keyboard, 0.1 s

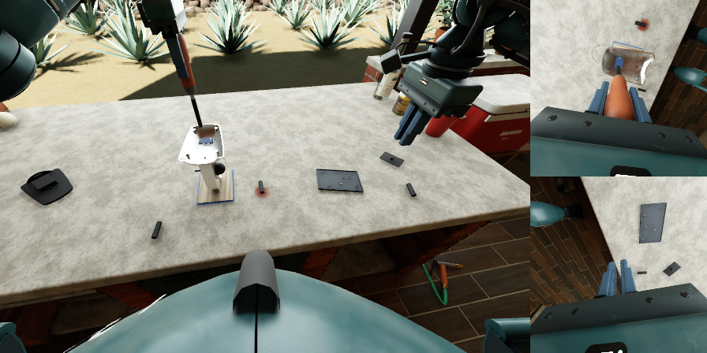R 278 237 332, 0 100 0, -8 0 100, 9. L -180 160 479, 2 100 0, 13 0 -99, 34. Base. Camera 525, 0 73 68, 100 0 0

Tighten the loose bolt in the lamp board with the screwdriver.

R> x1 L> d5 f2 w1 x34
